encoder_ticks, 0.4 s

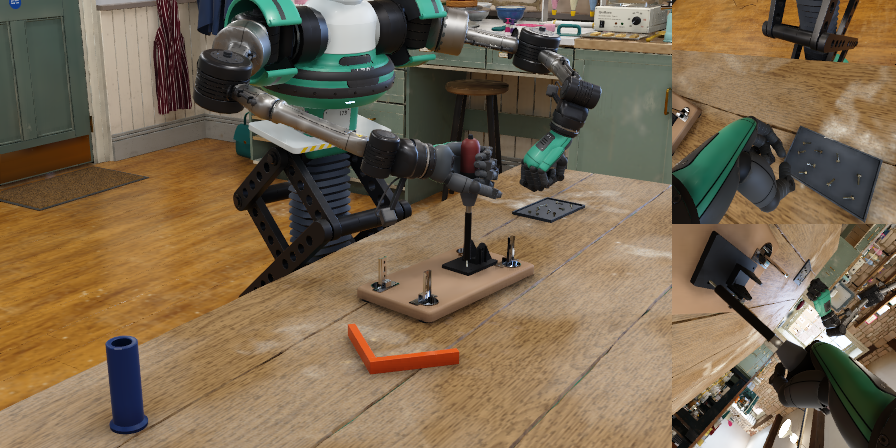R joints 89 50 -98 76 -3 40 -18, 666 -138 188, 86 50 -11, -51 83 -23, 0, tips 35 62 103, 20 36 70, 5 35 71, -9 30 67, -22 29 67. L joints 80 51 -83 91 98 -89 -75, 456 236 66, -1 38 -93, 45 83 33, 0, tips 17 -36 106, 18 -59 108, 6 -43 74, -10 -40 66, -21 -39 59. Torso joints 226. Base. Camera 1634 -1264 594, -75 59 -31, 62 78 -1
3055,2622,934,2908,2016,2503,1846,0,35,62,103,20,36,70,5,35,71,-9,30,67,-22,29,67,2962,2626,1108,3079,3167,1034,1196,0,17,-36,106,18,-59,108,6,-43,74,-10,-40,66,-21,-39,59,226,0,0,2048

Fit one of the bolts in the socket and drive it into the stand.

3058,2622,931,2908,2014,2502,1851,0,34,65,102,20,45,58,5,42,54,-10,40,50,-21,39,44,2942,2632,1121,3019,3250,987,964,3,18,-34,106,18,-60,107,6,-43,74,-10,-40,66,-21,-39,59,227,0,0,2048
